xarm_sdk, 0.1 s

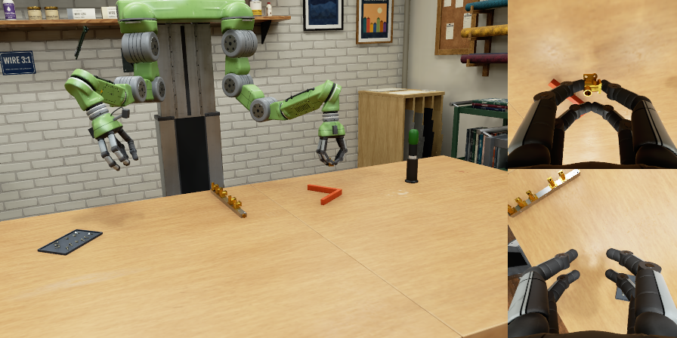R 507 -334 954, 21 36 -91, 87 -50 0, 41, tips 19 -29 146, 18 29 146, -18 28 147, -18 -29 147. L 479 396 852, 13 -2 -99, 21 98 0, 17, tips 19 16 146, 18 -17 146, -18 -6 143, -18 5 142. Base. Camera 1853 -433 1242, -91 34 -25, 36 93 -5
right.set_servo_cartesian([506.8, -334.4, 954.3, 179.7, -25.0, 60.3])
right.set_gripper_position(279)
right.move_thumb(18.5, -28.8, 146.4)
right.move_index(18.4, 28.6, 146.1)
right.move_middle(-18.4, 28.4, 146.6)
right.move_ring(-18.4, -28.7, 146.5)
left.set_servo_cartesian([479.5, 396.0, 851.6, 179.7, 7.6, 167.7])
left.set_gripper_position(116)
left.move_thumb(18.8, 16.4, 146.4)
left.move_index(18.4, -16.7, 146.2)
left.move_middle(-18.4, -6.5, 142.6)
left.move_ring(-18.4, 4.6, 142.2)
base.move(0.0, 0.0, 0.0)

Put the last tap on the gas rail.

right.set_servo_cartesian([506.7, -334.5, 954.3, 179.7, -25.0, 60.3])
right.set_gripper_position(281)
right.move_thumb(18.5, -29.4, 146.5)
right.move_index(18.4, 29.0, 146.2)
right.move_middle(-18.4, 28.7, 146.7)
right.move_ring(-18.4, -29.3, 146.4)
left.set_servo_cartesian([500.3, 348.4, 851.1, 180.2, 8.0, 169.8])
left.set_gripper_position(16)
left.move_thumb(18.8, -1.6, 138.6)
left.move_index(18.4, 7.7, 135.8)
left.move_middle(-18.4, 5.3, 137.0)
left.move_ring(-18.4, -6.8, 136.6)
base.move(0.0, -0.1, 0.0)
